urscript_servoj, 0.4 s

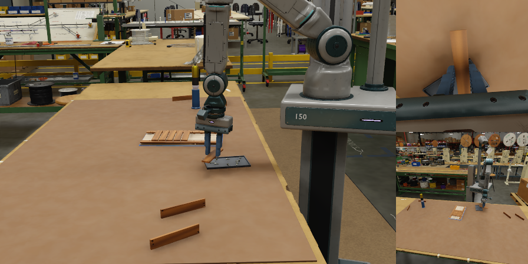R joints 68 46 -2 132 15 0 -79, 182 -339 65, 0 -5 -100, -10 -99 5, 24. Torso joints 610. Base. Camera 1535 27 547, -92 -28 -28, -29 96 -2
servoj([1.1826, 0.8042, -0.0290, 2.3004, 0.2659, -0.0041, -1.3713])
rq_move(198)
set_torso([0.610])
set_base([0.000, 0.000, 0.0000])

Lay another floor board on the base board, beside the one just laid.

servoj([1.4699, 0.8150, -0.0059, 2.2367, 0.0502, 0.0309, -1.5492])
rq_move(208)
set_base([0.000, 0.000, 0.0002])
